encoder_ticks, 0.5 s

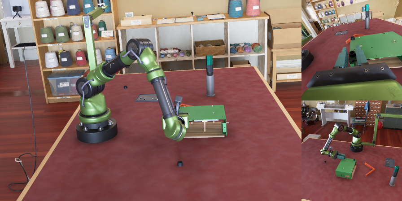R joints 30 53 -14 97 2 140 -37, 333 -74 99, -1 99 -14, 100 1 1, 28. Camera 380 -1506 680, -9 94 -34, 99 7 -8
2389,2655,1885,3156,2070,3645,1626,28

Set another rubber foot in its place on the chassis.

2400,2586,1877,3136,2011,3645,1648,32
